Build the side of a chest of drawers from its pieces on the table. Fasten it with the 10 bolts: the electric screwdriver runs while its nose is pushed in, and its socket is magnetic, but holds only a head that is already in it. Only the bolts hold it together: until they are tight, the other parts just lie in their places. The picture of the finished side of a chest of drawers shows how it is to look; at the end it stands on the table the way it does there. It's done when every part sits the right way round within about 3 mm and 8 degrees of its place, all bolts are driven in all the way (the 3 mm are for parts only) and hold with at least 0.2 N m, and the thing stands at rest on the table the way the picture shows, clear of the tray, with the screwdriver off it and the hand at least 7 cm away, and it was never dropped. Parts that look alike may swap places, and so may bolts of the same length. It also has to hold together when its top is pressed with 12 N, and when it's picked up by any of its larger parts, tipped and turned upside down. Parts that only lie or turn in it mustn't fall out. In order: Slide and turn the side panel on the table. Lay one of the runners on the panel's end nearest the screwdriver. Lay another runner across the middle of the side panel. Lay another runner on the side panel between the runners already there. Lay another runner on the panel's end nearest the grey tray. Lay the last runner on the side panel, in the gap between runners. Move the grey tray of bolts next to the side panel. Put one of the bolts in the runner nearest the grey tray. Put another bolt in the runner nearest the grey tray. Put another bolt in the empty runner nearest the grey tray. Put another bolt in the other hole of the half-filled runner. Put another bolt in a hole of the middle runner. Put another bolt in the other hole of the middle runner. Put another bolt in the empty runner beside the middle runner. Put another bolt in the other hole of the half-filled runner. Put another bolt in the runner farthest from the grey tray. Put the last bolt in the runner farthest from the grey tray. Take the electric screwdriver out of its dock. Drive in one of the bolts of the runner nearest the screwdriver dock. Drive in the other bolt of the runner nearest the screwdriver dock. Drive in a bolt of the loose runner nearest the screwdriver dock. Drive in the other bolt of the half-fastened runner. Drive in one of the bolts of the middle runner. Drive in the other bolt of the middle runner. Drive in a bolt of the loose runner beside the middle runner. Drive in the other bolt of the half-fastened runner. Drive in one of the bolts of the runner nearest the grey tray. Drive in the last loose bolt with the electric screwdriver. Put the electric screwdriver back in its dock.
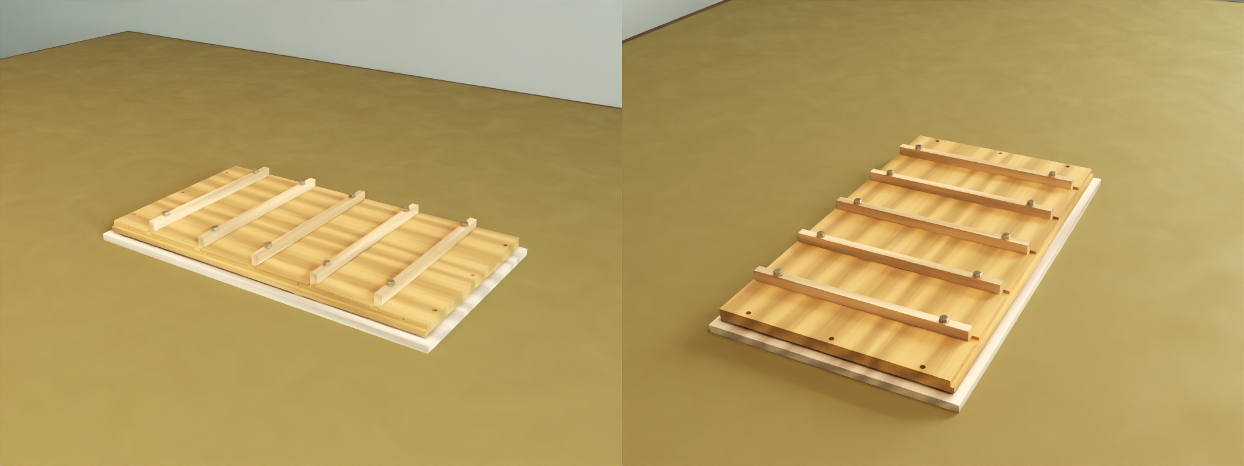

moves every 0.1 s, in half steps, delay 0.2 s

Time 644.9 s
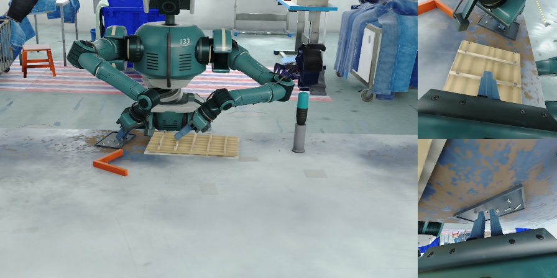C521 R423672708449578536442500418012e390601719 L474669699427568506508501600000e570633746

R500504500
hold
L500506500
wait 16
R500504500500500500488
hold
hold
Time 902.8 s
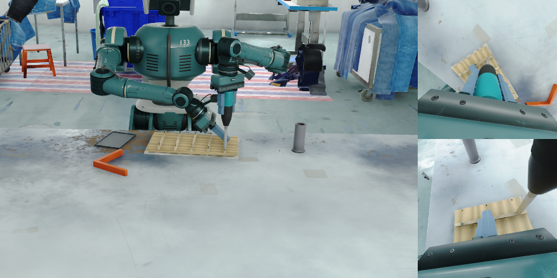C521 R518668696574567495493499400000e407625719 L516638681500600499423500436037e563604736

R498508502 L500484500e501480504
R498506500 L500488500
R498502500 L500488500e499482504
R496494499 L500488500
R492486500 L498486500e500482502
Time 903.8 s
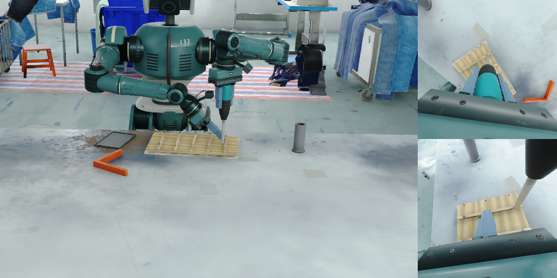C521 R510665697574568495493499400000e399622719 L512633682500600499423499436037e561597735

R475506503 L456492508500500502500
R487506502 L469494504
R496504499 L479496502
R500502500
L498498502
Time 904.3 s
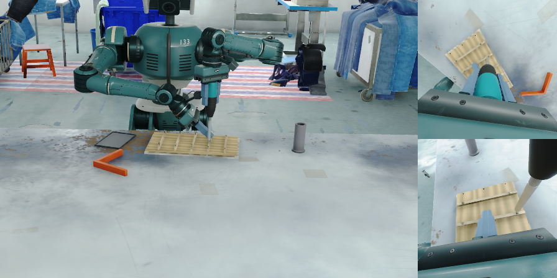C521 R504666697574567495493500400000e393623719 L501631683499600499423499436037e555596732

hold
hold
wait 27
R500504500
R502506500
R502506500
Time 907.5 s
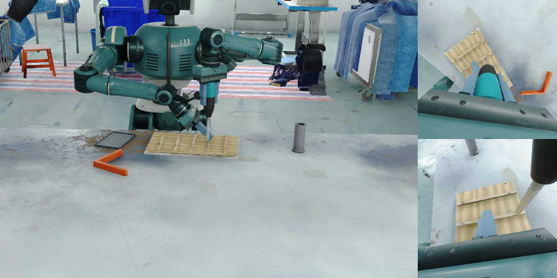C521 R504667697574568495493500400000e393623719 L501631683499600499423499436037e555596732

R500506500
R500508500
R500510500
R500510500
R498510500502500502500
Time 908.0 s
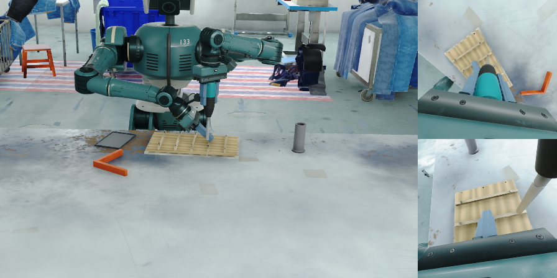C521 R504668697574567495493499400000e393624719 L501631683499600499423499436037e555596732

hold
hold
hold
hold
hold
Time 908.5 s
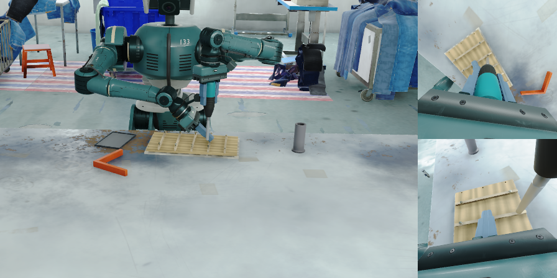C521 R504668697574567495493500400000e393624719 L501631683499600499423499436037e555596732

hold
Re499528504
Le498496502
R498508502
hold
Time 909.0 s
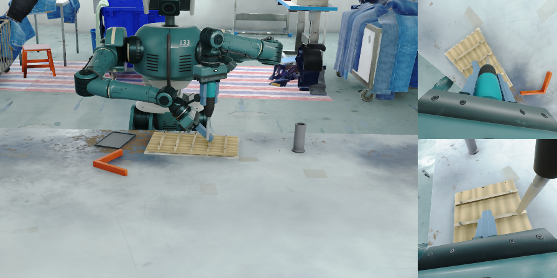C521 R504668697574567495493500400000e393627720 L501631683499600499423499436037e555596732

hold
hold
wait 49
L501502496
L503508494
L505510493
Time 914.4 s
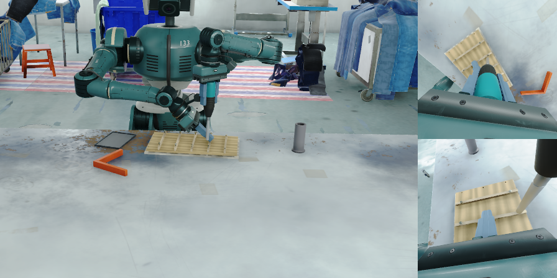C521 R504668697574567495493500400000e393627720 L501632683499600499423499436037e555595732

L505510493
L503510494
L500510498
L500510500
L502510500
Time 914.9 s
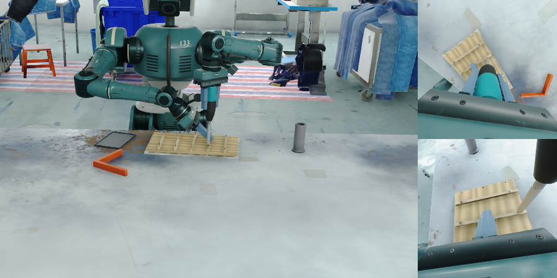C521 R504668697574567495493500400000e393627720 L502635682499600499423499436037e556597732

L502510500
L500512500
L498514500
hold
hold
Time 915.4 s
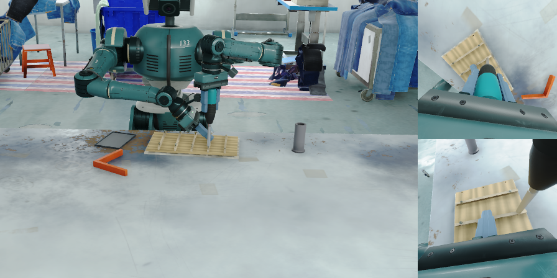C521 R504668697574567495493500400000e393627720 L502637682499600499423499436037e556598732

hold
L500510498
R500510500
hold
L498510498
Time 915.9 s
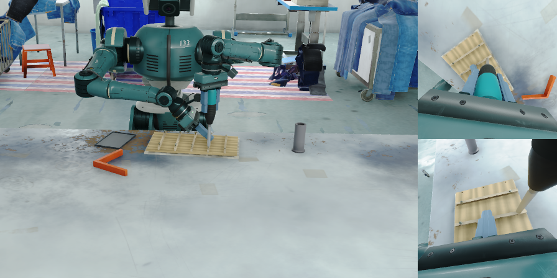C521 R504668697574567495493500400000e393627720 L502637682499600499423499436037e556598732

R498508500
hold
L500512500
hold
hold
